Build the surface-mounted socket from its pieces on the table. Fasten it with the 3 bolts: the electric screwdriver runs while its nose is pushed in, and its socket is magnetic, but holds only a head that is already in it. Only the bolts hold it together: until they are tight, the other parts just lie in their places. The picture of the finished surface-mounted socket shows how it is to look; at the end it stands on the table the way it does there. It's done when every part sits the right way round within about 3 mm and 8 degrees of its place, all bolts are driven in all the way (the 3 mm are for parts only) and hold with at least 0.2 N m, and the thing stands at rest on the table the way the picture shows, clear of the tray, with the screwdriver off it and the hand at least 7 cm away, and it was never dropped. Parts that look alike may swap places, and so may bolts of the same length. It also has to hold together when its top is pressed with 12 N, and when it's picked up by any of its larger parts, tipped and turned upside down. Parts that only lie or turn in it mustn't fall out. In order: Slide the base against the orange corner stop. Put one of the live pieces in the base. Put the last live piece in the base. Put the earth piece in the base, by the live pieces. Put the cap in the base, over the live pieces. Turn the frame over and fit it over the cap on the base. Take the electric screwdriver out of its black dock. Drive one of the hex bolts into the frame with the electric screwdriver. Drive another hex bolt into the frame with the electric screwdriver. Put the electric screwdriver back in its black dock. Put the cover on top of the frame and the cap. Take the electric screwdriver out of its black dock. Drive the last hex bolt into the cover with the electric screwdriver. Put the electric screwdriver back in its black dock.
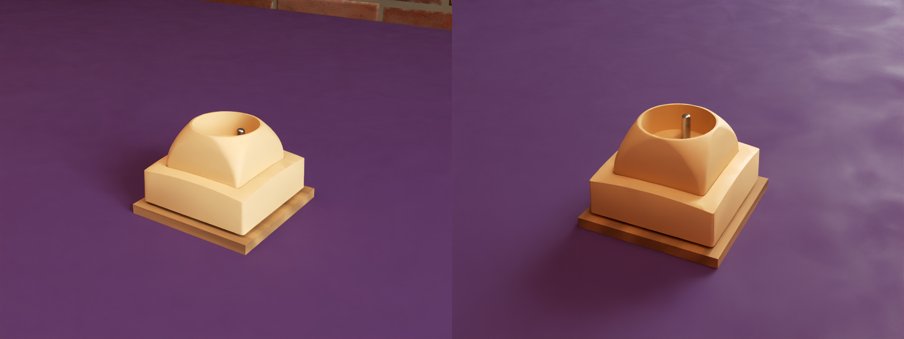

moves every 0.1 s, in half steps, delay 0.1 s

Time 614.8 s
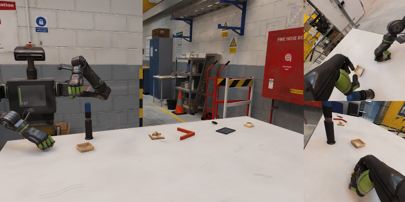C511 R365618523515591540596496474007t518531607i518563608m506543574r490540566l478539560e266581541 L394558546500600500490500599005t518468606i518438608m507456574r490460566l479461560e418559620

hold
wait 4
R498500501
R498502501
R498502501
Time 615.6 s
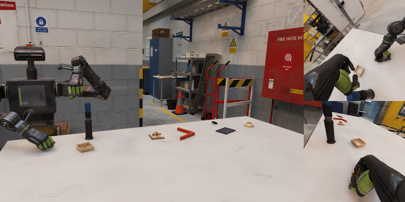C511 R365619523515591540596496474007t518531607i518563608m506543574r490540566l478539560e266582541 L394558546500600500490500599005t518468606i518438608m507456574r490460566l479461560e418559620

R498502501
R499502503
R498498501
hold
R499498503
hold
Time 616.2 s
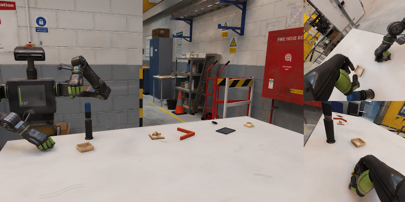C511 R365619523515591540596496474007t518531606i518563608m506543574r490540566l478539560e266582541 L394558546500600500490500599005t518468606i518438608m507456574r490460566l479461560e418559620

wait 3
R497496503
Rt500502500i500498500
R498496501t500502499
Rt500504498i500496498m500500497r500500498l501501498
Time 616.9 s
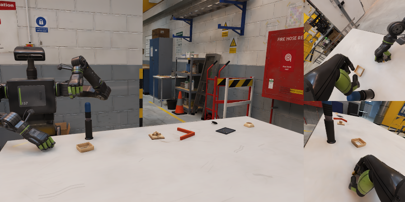C511 R365619524515591540596496474005t518532606i518562608m506543574r490540566l478539560e266582541 L394558546500600500490500599005t518468606i518438608m507456574r490460566l479461560e418559620

Rt500504498i500496498r500500497l501501497
Rm500500497r500500497
Rt500502500m500500497r500500497l501500497
Rt500502500i500498500m500500497r500500497
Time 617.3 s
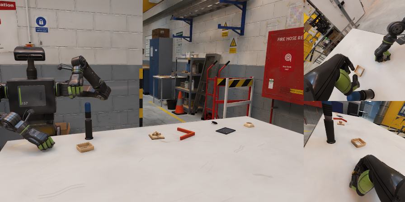C511 R365619523515591540596496474000t518536604i519558606m506543571r490540563l479540557e266582541 L394558546500600500490500599005t518468606i518438608m507456574r490460566l479461560e418559620

Rm500500497l500500498
Rt500502500i500498500m500500497r500500497l500500498
Rt500502500m500500497l500500498
Rt500503499i500498499m500500497r500501497l500501498
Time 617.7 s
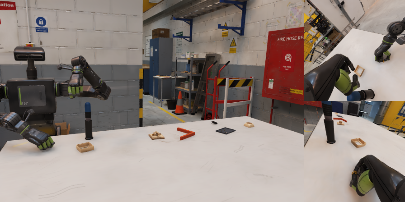C511 R365619523515591540596496474000t518537605i519557607m506543567r490540560l479540554e266582541 L394558546500600500490500599005t518468606i518438608m507456574r490460566l479461560e418559620

Ri500497499m500501498
Rl500501499
Rm500501499r500501499l500501499
Rm500501499
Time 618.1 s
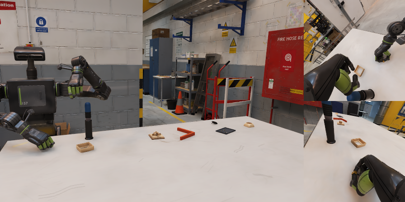C511 R365619523515591540596496474000t517537605i519557607m506545564r490542557l478541552e266582541 L394558546500600500490500599005t518468606i518438608m507456574r490460566l479461560e418559620

Rr500501499
Rr500501499
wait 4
R499492503
R499486503
R497478503494500500500
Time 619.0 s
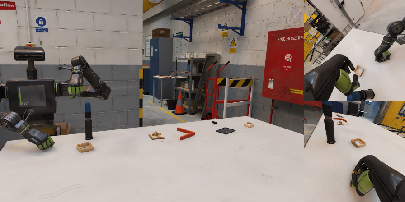C511 R365618524515591540596496474000t517538605i519557607m506545564r490542557l478541552e266581541 L394558546500600500490500599005t518468606i518438608m507456574r490460566l479461560e418559620

R494476507485498501500
R492480512477498502500
R491488516471498502500
R492492518467496504500
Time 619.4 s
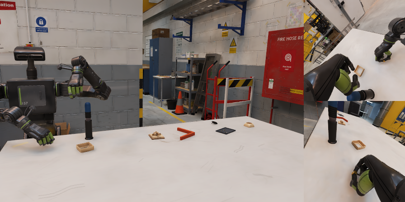C511 R364615525513596525597493476000t517538605i519557607m506545564r490542557l478541552e262578539 L394558546500600500490500599005t518468606i518438608m507456574r490460566l479461560e418559620

R492494518465496504500
R490494519463496503500
R491496521463496503500
R492496520463496505500
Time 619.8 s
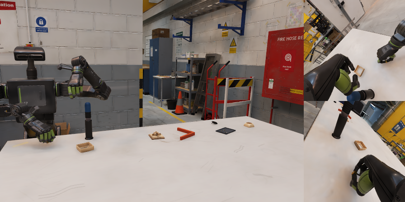C511 R362614528510600499598490481000t517538605i519557607m506545564r490542557l478541552e258575537 L394558546500600500490500599005t518468606i518438608m507456574r490460566l479461560e418559620

R492498518464496507500t501503500e499478496
R492498520463496505500
R492496520463494505500
R491498521465494504500i501496499
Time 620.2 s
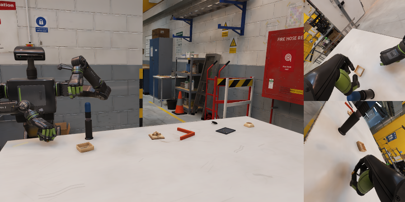C511 R361614531506596472599490487000t518538606i519557607m506545564r490542557l478541552e258571536 L394558546500600500490500599005t518468606i518438608m507456574r490460566l479461560e418559620

R490496519463496505500
R491498521463496505500t500503498i501496498
R492498520463496503500t500504498
R492498518463496503500
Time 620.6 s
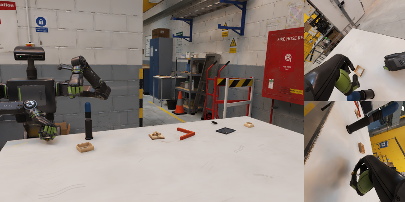C511 R359614534505585447599490493000t518538606i519556607m506545564r490542557l478541552e260571537 L394558546500600500490500599005t518468606i518438608m507456574r490460566l479461560e418559620

R490500519463496505500e518494504
R489500517463496505500
R489500517463496505500
R492500518465496504500
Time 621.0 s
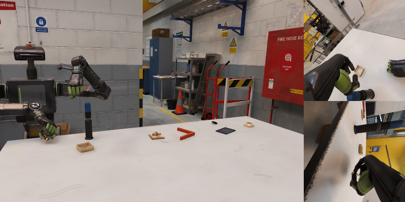C511 R357613536504567426600492499000t518538606i519556607m506545564r490542557l478541552e264571538 L394558546500600500490500599005t518468606i518438608m507456574r490460566l479461560e418559620

R492500518463496505500
R489502517463496505500
R489502517463496505500e527500509
R491502516465496502500
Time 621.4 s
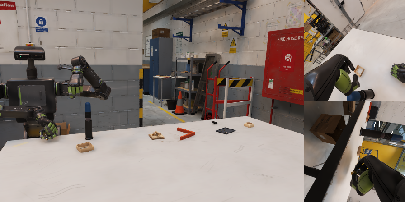C511 R356613539505545411600496504000t517538606i519556607m506545564r490542557l478541552e268571539 L394558546500600500490500599005t518468606i518438608m507456574r490460566l479461560e418559620

R493502515467498504500
R493508511475498503500
R494510507484498502500
R495510504492500501500t501504498
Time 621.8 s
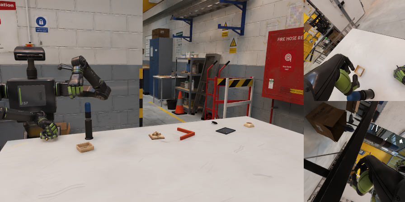C511 R355614541506528404600499506000t517538606i519556607m506545564r490542557l478541552e272573541 L394558546500600500490500599005t518468606i518438608m507456574r490460566l479461560e418559620

R497508503
hold
R498500501
hold
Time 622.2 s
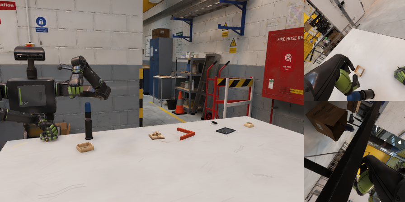C511 R355615542506526404600499506000t518538606i519556607m506545564r490542557l478541552e273574541 L394558546500600500490500599005t518468606i518438608m507456574r490460566l479461560e417559620

hold
hold
R498500501
R498502501
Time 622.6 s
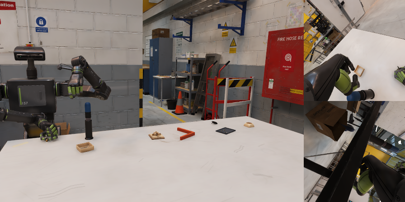C511 R355615542506527404600499506000t518538606i519556607m506545564r490542557l478541552e273574542 L394558546500600500490500599005t518468606i518438608m507456574r490460566l479461560e417559620

R498504501
R498498501
R497496499
hold
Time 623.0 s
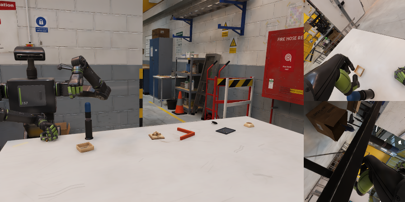C511 R355616542506527404600499506000t518538606i519556607m506545564r490542557l478541552e273574542 L394558546500600500490500599005t518468606i518438608m507456574r490460566l479461560e417559620

hold
hold
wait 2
Rt500502499i500498499
Rt500499500i500501500
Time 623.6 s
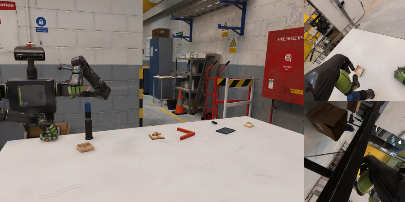C511 R355615542506527404600499506000t518538606i519556607m506545564r490542557l478541552e273574541 L394558546500600500490500599005t518468606i518438608m507456574r490460566l479461560e417559620

Rt500497500i500502500
Rt500496501i500504500
Rt500493501i499507500m500499503r500499502l500499502
Rm500500506r500497503
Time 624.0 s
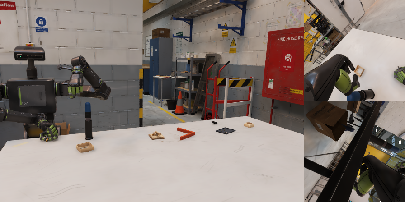C511 R355616542506527404600499506002t517534606i519559607m506545564r490542557l478541552e273574541 L394558546500600500490500599005t518468606i518438608m507456574r490460566l479461560e417559620

Ri499504501m500500506r500499506l500498505
Rt500499500m500500506r500499504l500499504
R499496503m500499505r500499503
R498492507r500500502l501500502
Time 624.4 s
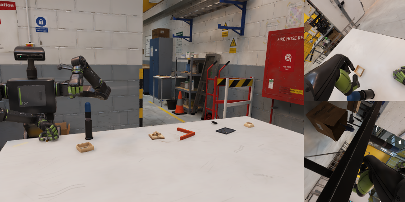C511 R355616541506527404600499506009t517530607i518565608m506544571r490540562l478539556e273574542 L394558546500600500490500599005t518468606i518438608m507456574r490460566l479461560e417559620

R498488511m500500502r500500502
R497488514r500501503l500500502
R497492510r500500502l500500502
R498494505
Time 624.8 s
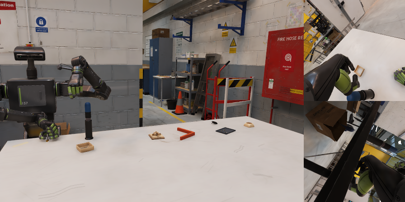C511 R354614544506527404600499506009t517530607i518565608m506544574r490540565l479539559e274574542 L394558546500600500490500599005t518468606i518438608m507456574r490460566l479461560e418559620

hold
hold
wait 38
R498492505
R497480510
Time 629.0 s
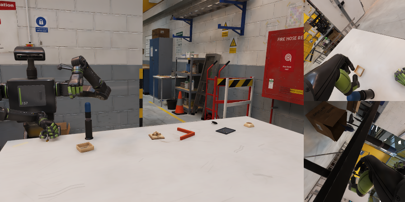C511 R354613544506527404600499506009t517530607i518565608m506544574r490540566l479539560e274573542 L394558546500600500490500599005t518468606i518438608m507456574r490460566l479461560e417559620

R497458514
R498438511 L494500502
R498420505e500454494 L485510501500504500500
R491412499502502499500 L473526502498510501500
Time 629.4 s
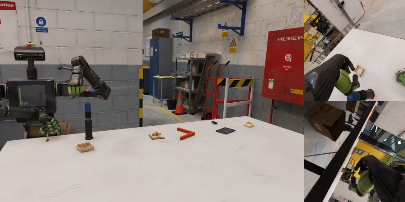C511 R354604546506527404600499506009t517530607i518565608m506544574r490540566l479539560e274567541 L394558546500600500490500600005t518468606i518438608m507456574r490460566l479461560e418560620

R482422492507506495500 L457550499498518501500
R468442484512510493500 L446568499498524501500
R454464472518514491500e455488483 L438576500496528500500
R443480466524516489500 L434578501496530500500
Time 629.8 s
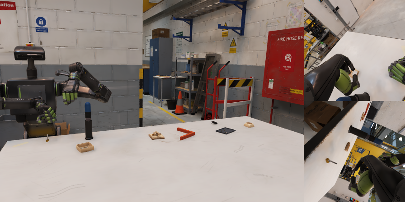C511 R350589544502533406600495501009t517530607i518565608m506544574r490540566l479539560e267562538 L385571545500600499505501600005t518468606i518438608m507456574r490460566l479461560e418568623

R436490464525518487500 L432580502496530501500
R431494464527520486500 L432580500497530503500
R431496464527520488500e429508488 L433580497496528501500
R432496466527520488500 L433580497496528501500e487544500
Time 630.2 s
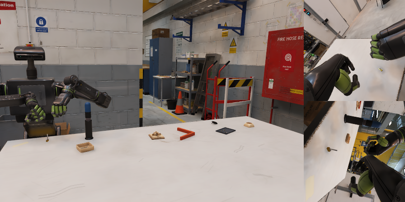C511 R335588536494551414598487485009t517530607i518565608m506544574r490540566l479539560e252564534 L370588545499600496527504596005t518468606i518438608m507456574r490460566l479461560e416579624

R434494467527520488500 L436578500498528501500
R436494464527520488500 L444566499496526501500
R435498462527520488500 L456554501498520501500
R432496461527520486500 L470532500498512501500
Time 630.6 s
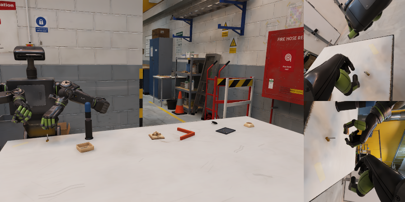C511 R321588529488569428593483468009t517530607i518565608m506544574r490540566l479539560e236566534 L357605544497600495546506589005t518468606i518438608m507456574r490460566l479461560e413586623

R430496460527520486500 L485512501
R430498462527520488500
R433494463527520488500
R433492463527520488500
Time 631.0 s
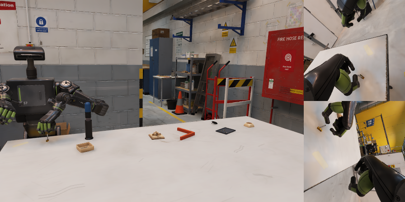C511 R307589521486583446586483451009t517530607i518565608m506544574r490540566l479539560e218567538 L355608544497600494549507587005t518468606i518438608m507456574r490460566l479461560e413588623

R432494461527518488500e429492526
R432496461527518488500
R432494461527520488500
R433494463527520486500
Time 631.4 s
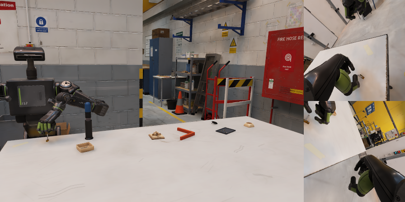C511 R292588513488594467576487436009t517530607i518565608m506544574r490540566l479539560e204566544 L355608544497600494548507587005t518468606i518438608m507456574r490460566l479461560e413588623

R434496465527520486500
R436498464527520488500
R440496465526518488500
R446496469522516490500 L501500502
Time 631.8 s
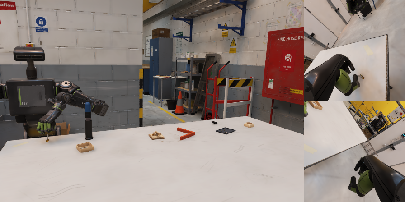C511 R278588506495599488564494424009t517530607i518565608m506544574r490540566l479539560e194566550 L355607544497600494548507587005t518468606i518438608m507456574r490460566l479461560e413588623

R457496477516512492500
R471496485511508496500
R485498495506504498500
hold
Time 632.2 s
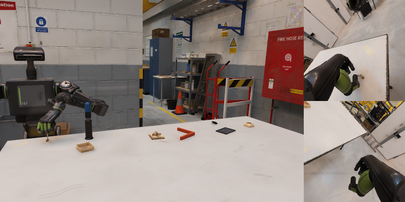C511 R270588501499600500558500419009t517530607i518565608m506544574r490540566l479539560e191565552 L355608544497600494548506587005t518468606i518438608m507456574r490460566l479461560e413588623

R501498502
hold
hold
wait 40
L500502506
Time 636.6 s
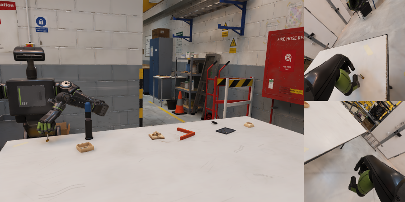C511 R270588501500600500558500419009t517530607i518565608m506544574r490540566l479539560e191566552 L355608544497600494548506587005t518468606i518438608m507456574r490460566l479461560e413588623

L501508508
L502514510501498502500
L502516510
L503516507
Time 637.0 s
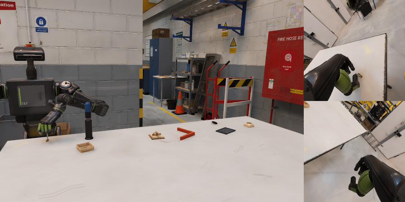C511 R270588501500600500558500419009t517530607i518565608m506544574r490540566l479539560e191566552 L355611546496600495548506588005t518468606i518438608m507456574r490460566l479461560e413589625

L501514504
L499510503
L499504503
hold
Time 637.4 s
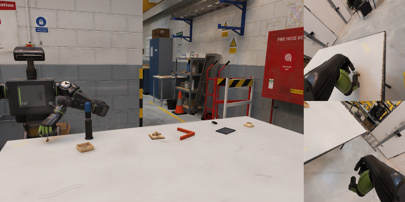C511 R270588501500600500558500419009t517530607i518565608m506544574r490540566l479539560e191566552 L355613546496600495548506588005t518468606i518438608m507456574r490460566l479461560e413590626

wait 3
Lt500499500i500501500
Lt500498499i500502499m499500499r500500499l500500499
Lt500496499i501504499m500500497r500500497l501500497
hold
Lm500500497r500500497l501499497
Lt500498499i500502499m500500497r500500497l501500497
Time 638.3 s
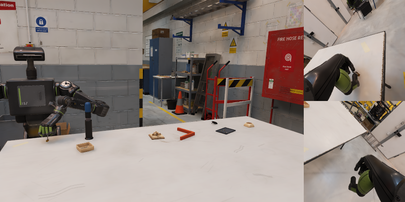C511 R270588501500600500558500419009t517530607i518565608m506544574r490540566l479539560e191566552 L355613546496600495548506588000t518464605i519442607m507456571r490460563l479461557e413590627

Lt500499500i500501500m500500497r500500497l500500498
Lt500499500i500501500m500500497r500500497l500499498
Lt500499500i500501500m500500497r500499498
Lt500498500i500502500m500500497r500499498l500499499
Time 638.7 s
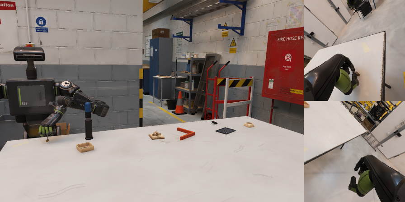C511 R270588501500600500558500419009t517530607i518565608m506544574r490540566l479539560e191566552 L355613546496600495548506588000t518462605i519443607m507456568r490460560l479460554e413590627

Lm500499498l500499499
Lt500498500i500502500m500499498r499499498l500499499
Ll500499499
Lt500498499i500502499
Li500503499r500499500
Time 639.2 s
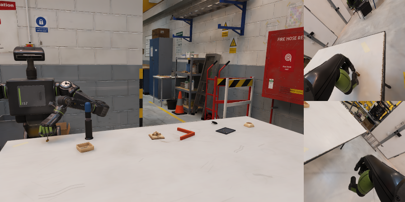C511 R270588501500600500558500419009t517530607i518565608m506544574r490540566l479539560e191566552 L355613546496600495548506588000t518461605i519444607m507455564r490458557l478459552e413590627

Lt500497499
hold
hold
hold
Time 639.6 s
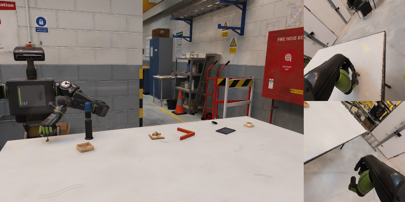C511 R270588501500600500558500419009t517530607i518565608m506544574r490540566l479539560e192566552 L355613546496600495548506588000t518461605i519445607m507455564r490458558l478459552e413590626

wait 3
Lt500499500i500501500
Lt500501500i500499500
Lt500503500i500497500
hold
hold
Lm500501504r500501502l500501502
L501498502t500501501m500500506r500502504l500500503
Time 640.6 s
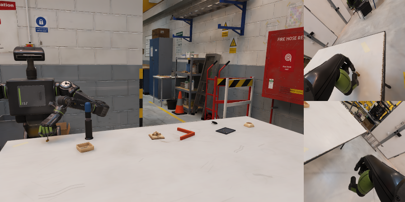C511 R270588501500600500558500419009t517530607i518565608m506544574r490540566l479539560e192566552 L355613546496600495548506588000t517464605i519442607m507455564r490458558l478459552e413590627

L502498499t500500501i500501501m500501509r500502508l501502507
Lt500498500i500501500r500501506l501502505
Lt500496499i500503499m500501500r500499500l501501501
Lm500500497r500500497l500500497
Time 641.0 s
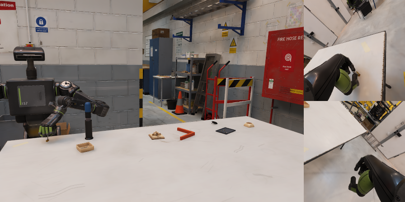C511 R270588501500600500558500419009t517530607i518565608m506544574r490540566l479539560e191566552 L355613546496600495548506588000t517463606i519443608m507457573r490460565l479461559e413590626

Lr500500497
Lt500498499i500502499m500500497r500500497l500500498
Lm500500497l500499498
Lt501498499m500500497r500500497l501499498
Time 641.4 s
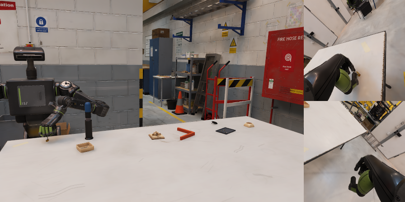C511 R270588501500600500558500419009t517530607i518565608m506544574r490540566l479539560e191566552 L355613546496600495548506588000t517461605i519444607m507457569r490460561l479461555e413590626

Lm500500497r500499498l500499498
Li500502499r500499498l500499498
Lm500499498
Lr500499499
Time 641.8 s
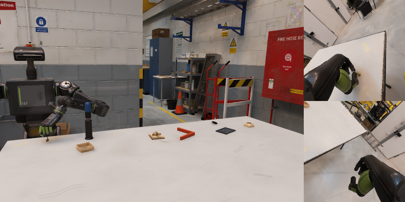C511 R270588501500600500558500419009t517530607i518565608m506544574r490540566l479539560e191566552 L355613546496600495548506588000t518461605i519444607m507457566r490459558l478459553e413590626

hold
hold
Lt500498499
hold
hold
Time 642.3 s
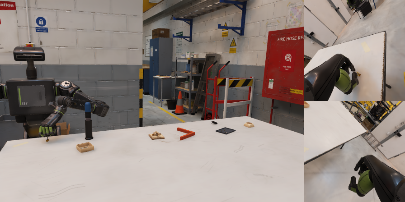C511 R270588501500600500558500419009t517530607i518565608m506544574r490540566l479539560e191566552 L355613546496600495548506588000t518461605i519445607m507456565r490458558l478459552e413590626

hold
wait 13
Li501503499
hold
hold
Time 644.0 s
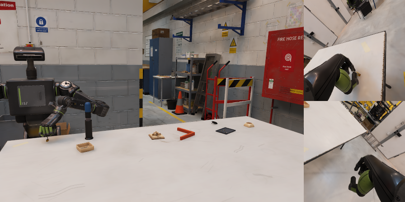C511 R270588501500600500558500419009t517530607i518565608m506544574r490540566l479539560e191566552 L355613546496600495548506588000t518461605i519445607m507456565r490458558l478459552e413590626

hold
Li500502499
R503496501
R509490501499496496500 L501492502
